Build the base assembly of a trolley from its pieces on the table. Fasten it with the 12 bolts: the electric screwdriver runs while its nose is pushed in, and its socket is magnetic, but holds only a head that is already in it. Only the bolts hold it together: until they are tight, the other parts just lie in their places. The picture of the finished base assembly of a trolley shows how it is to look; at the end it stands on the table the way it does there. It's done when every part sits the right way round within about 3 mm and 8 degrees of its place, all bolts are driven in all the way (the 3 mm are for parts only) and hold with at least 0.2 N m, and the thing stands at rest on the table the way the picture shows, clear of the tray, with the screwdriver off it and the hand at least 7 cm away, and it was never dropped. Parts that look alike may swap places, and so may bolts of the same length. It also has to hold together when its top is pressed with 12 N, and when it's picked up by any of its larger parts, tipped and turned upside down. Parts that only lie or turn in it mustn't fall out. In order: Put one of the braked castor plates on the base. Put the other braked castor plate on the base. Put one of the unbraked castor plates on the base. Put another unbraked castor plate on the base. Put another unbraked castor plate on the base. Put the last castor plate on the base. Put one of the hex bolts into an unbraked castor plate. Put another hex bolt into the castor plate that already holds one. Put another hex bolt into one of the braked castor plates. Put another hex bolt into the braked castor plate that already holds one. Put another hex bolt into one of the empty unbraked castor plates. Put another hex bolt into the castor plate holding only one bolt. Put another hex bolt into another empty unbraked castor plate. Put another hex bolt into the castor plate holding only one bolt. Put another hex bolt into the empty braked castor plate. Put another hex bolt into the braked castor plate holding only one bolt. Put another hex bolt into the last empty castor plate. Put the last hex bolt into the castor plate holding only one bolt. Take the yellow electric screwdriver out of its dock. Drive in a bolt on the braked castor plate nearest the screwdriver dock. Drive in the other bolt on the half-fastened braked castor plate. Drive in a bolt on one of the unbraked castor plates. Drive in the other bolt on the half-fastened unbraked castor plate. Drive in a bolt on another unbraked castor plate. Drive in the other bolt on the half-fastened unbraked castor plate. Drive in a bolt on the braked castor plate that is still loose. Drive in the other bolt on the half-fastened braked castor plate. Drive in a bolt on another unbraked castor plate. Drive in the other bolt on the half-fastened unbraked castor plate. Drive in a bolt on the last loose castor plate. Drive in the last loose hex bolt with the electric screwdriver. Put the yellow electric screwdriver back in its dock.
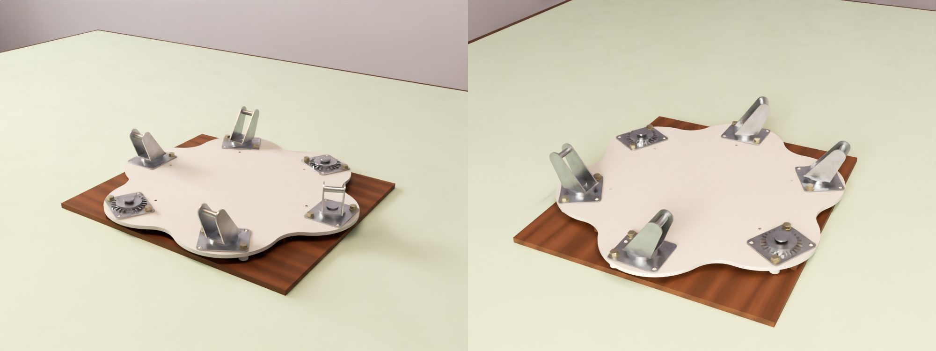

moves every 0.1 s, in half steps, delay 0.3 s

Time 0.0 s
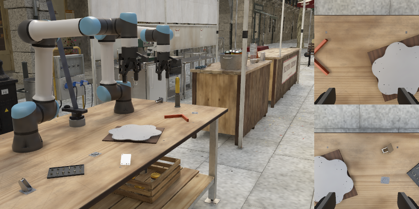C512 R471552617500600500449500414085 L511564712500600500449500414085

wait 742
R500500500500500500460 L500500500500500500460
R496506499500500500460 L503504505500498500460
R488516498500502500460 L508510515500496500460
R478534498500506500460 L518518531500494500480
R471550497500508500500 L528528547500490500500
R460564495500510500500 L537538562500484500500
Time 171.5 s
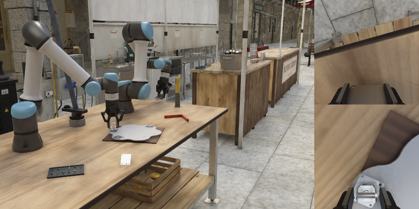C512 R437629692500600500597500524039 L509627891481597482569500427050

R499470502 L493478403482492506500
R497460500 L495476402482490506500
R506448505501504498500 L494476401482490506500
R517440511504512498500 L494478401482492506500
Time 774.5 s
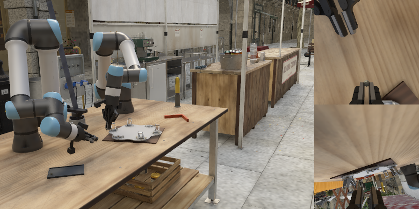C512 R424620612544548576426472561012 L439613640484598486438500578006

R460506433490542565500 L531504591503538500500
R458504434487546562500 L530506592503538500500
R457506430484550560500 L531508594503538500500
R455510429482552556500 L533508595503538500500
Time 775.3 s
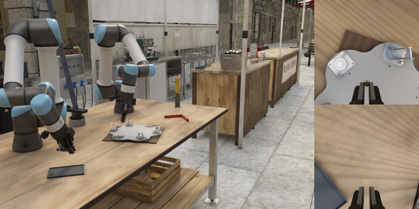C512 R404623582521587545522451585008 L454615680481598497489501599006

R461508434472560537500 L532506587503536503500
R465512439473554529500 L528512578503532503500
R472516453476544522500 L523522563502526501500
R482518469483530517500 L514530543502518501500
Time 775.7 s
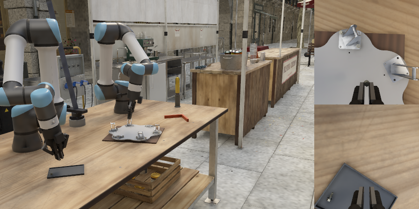C512 R395625567507597523569479569008 L462616700479598503518500598006

R491516482490516509500 L506534521502510501500
R496512492495506503500 L504532508
L503526503
L500516500
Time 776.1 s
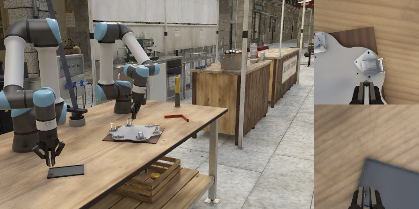C512 R389628559496599509588499548008 L466621711479597508535500594006

hold
hold
hold
hold
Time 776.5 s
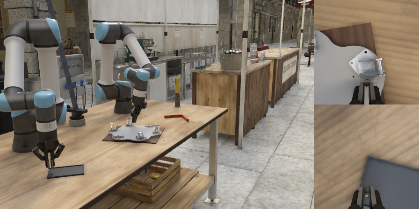C512 R389629558496600508589500546008 L466626712478597508535500594006

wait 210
R500502500 L501502498
R500504500497502500500 L501504498
R502510501494504498500 L502508501
R503514503494504495500 L502510501
R503516500495504496500 L501512498
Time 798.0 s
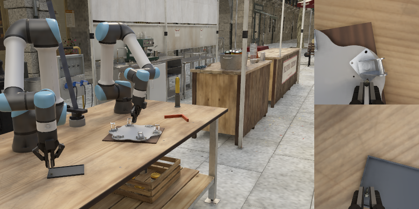C512 R389629558496600508589500546008 L466627712479597508535500594006

R503516500496504499500 L500508500
R503514500 L500506500
R502510501
R502506501 L500504500
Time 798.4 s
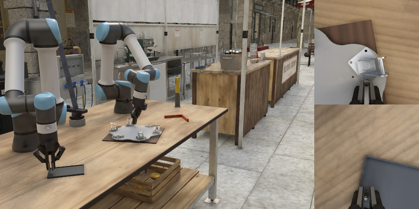C512 R390632558498600504590500543008 L466629712478597508535500594006

R505502504 L500506500
R507502504
R509502505
R507502504
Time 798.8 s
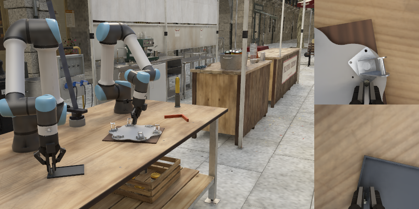C512 R390634558498600503590500543008 L466629712478597508535500594006

R506504502
R502506501
R499506502
R497506503
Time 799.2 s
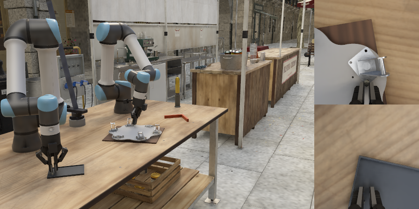C512 R392634559498600503590501543008 L466629712478597508535500594006

hold
hold
hold
hold
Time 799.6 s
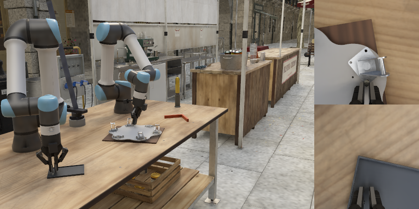C512 R392634559498600502590500543008 L466629712478597508535500594006

hold
hold
hold
hold
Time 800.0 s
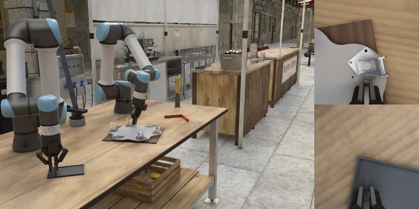C512 R392634559498600502590500543008 L466629712478597508535500594006

R499502502
R499498502
hold
R498498499500500500503
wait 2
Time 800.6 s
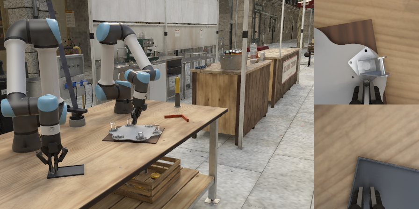C512 R392634560498600503590500543008 L466629712478597508535500594006

hold
hold
R500496500
R500492500
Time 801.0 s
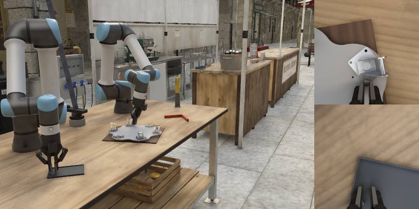C512 R392634559498600503590500543011 L466629712478597508535500594006

R500488500
R502484501
R502482501
R501486498
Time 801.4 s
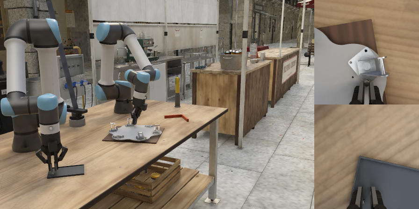C512 R392633559498600503590500543011 L466629712478597508535500594006

hold
hold
R500500500
hold
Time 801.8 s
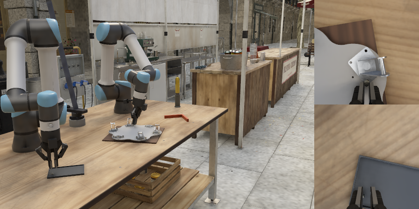C512 R392630559498600503590500543011 L466629712478597508535500594006

hold
hold
hold
hold
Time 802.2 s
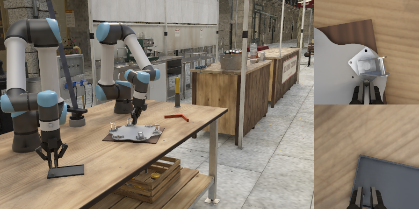C512 R392630559498600503590500543011 L466629712478597508535500594006

hold
hold
hold
hold
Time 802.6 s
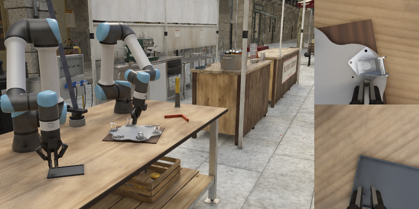C512 R392630559498600503590500543011 L466629712478597508535500594006

hold
hold
hold
hold
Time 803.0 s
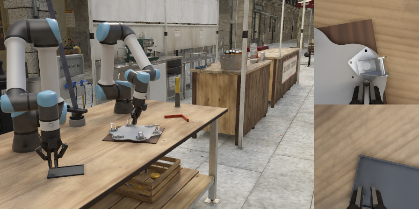C512 R392630559498600503590500543011 L466629712478597508535500594006

hold
hold
hold
hold
hold
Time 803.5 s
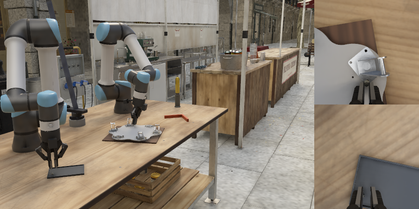C512 R392630559498600503590500543011 L466629712478597508535500594006

hold
hold
hold
hold
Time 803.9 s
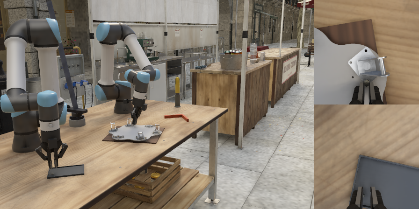C512 R392630559498600503590500543011 L466629712478597508535500594006

hold
hold
hold
hold
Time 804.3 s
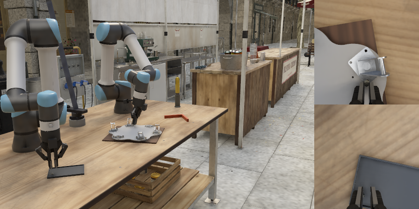C512 R392630559498600503590500543011 L466629712478597508535500594006

hold
hold
hold
hold
hold
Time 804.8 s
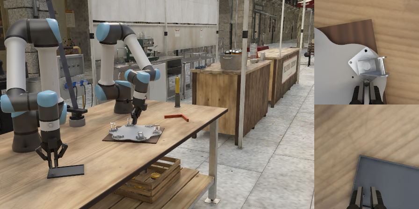C512 R392630559498600503590500543011 L466629712478597508535500594006

hold
hold
hold
hold
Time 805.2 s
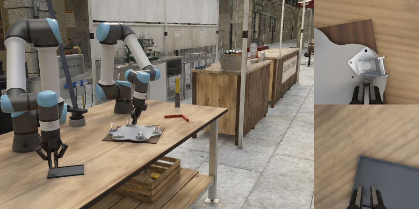C512 R392630559498600503590500543011 L466629712478597508535500594006

hold
hold
hold
hold
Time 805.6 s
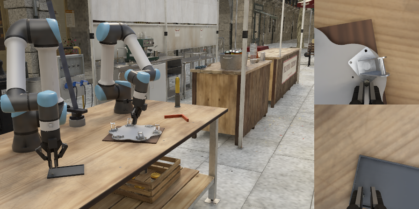C512 R392630559498600503590500543011 L466629712478597508535500594006

hold
hold
L502504501
hold
L502502504
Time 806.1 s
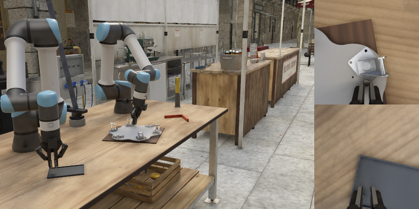C512 R392630559498600503590500543011 L466629712478597508535500594006

hold
hold
hold
L499504502
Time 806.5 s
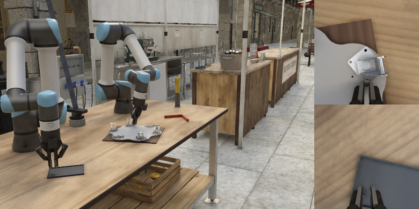C512 R392630559498600503590500543011 L467629712478597508535500594006

L499506502
hold
hold
hold
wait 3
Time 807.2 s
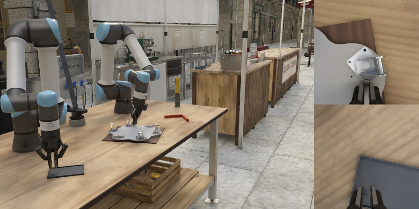C512 R392630559498600503590500543011 L467629712478597508535500594006

hold
hold
hold
hold
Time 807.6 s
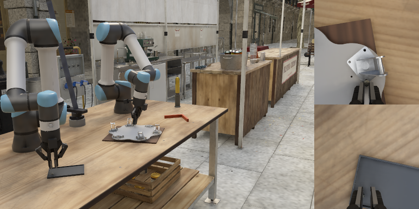C512 R392630559498600503590500543011 L467629712478597508535500594006

hold
hold
hold
hold
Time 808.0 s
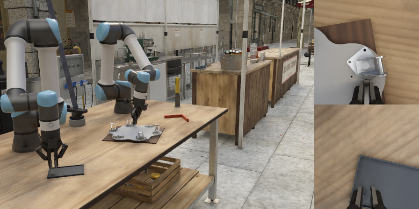C512 R392630559498600503590500543011 L467629712478597508535500594006

hold
hold
hold
hold
hold
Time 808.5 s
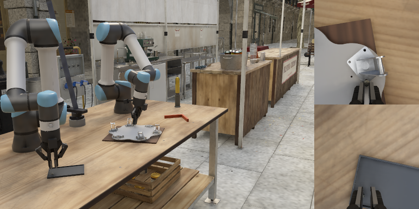C512 R392630559498600503590500543011 L467629712478597508535500594006

hold
hold
hold
hold
hold
